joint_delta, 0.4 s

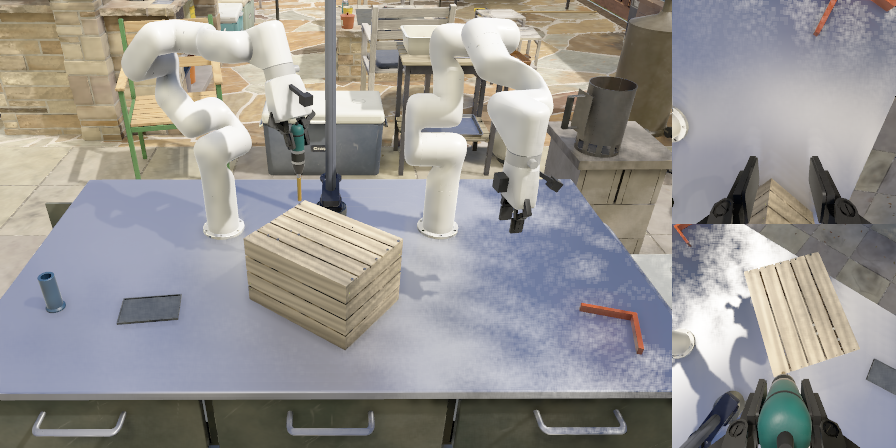R joints 52 -54 7 142 -4 69 -157, 232 -84 381, 36 24 -90, 57 -82 1, 34. L joints 1 -24 -15 136 -7 67 -91, 401 431 249, 0 0 -100, 98 17 0, 50. Camera 1581 5 976, -85 1 -53, 1 100 0

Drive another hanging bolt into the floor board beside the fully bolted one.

R479545490434486524508466
